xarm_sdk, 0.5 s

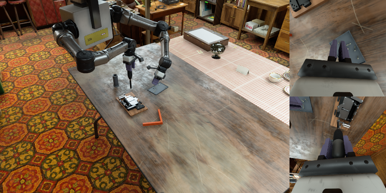R 413 8 278, 0 0 -100, 24 -97 0, 32. L 474 191 85, -17 -49 -86, -70 67 -24, 9. Base. Camera 1413 -909 1083, -54 57 -62, 74 68 -2
right.set_servo_cartesian([413.0, 8.4, 278.3, 180.0, 0.1, 13.8])
right.set_gripper_position(291)
left.set_servo_cartesian([473.5, 191.5, 84.7, -164.2, -27.2, -140.8])
left.set_gripper_position(83)
base.move(0.0, 0.0, 0.0)

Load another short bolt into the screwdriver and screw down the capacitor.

right.set_servo_cartesian([384.8, -71.5, 240.1, 179.9, 0.5, 13.8])
right.set_gripper_position(0)
left.set_servo_cartesian([478.2, 216.6, 76.8, -170.5, 3.3, -152.7])
left.set_gripper_position(87)
base.move(-0.1, 0.0, 0.0)
